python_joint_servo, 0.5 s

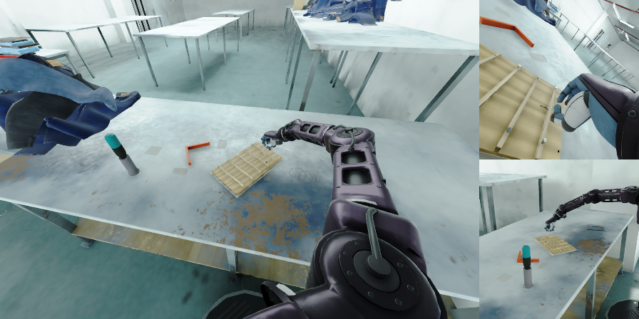R joints 77 66 -107 51 -33 29 132, 555 -498 64, 14 13 -98, 99 2 14, 0, tips 14 30 90, 15 49 91, 6 36 62, -8 34 55, -18 33 50. Torso joints 621. Base. Head -34 44. Camera 118 -49 585, 59 -40 -70, -56 -83 0
arm.servo_j([1.349, 1.152, -1.870, 0.887, -0.576, 0.501, 2.308])
arm.gripper.move(0.000)
arm.move_thumb(0.014, 0.030, 0.090)
arm.move_index(0.015, 0.049, 0.091)
arm.move_middle(0.006, 0.036, 0.062)
arm.move_ring(-0.008, 0.034, 0.055)
arm.move_little(-0.018, 0.033, 0.050)
torso.move(0.621)
base.move(0.000, 0.000, 0.000)
head.move(-0.594, 0.776)

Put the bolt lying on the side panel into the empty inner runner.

arm.servo_j([1.397, 1.013, -1.987, 0.711, -0.732, 0.563, 2.321])
arm.gripper.move(0.002)
arm.move_thumb(0.014, 0.028, 0.091)
arm.move_index(0.015, 0.050, 0.091)
arm.move_middle(0.006, 0.037, 0.062)
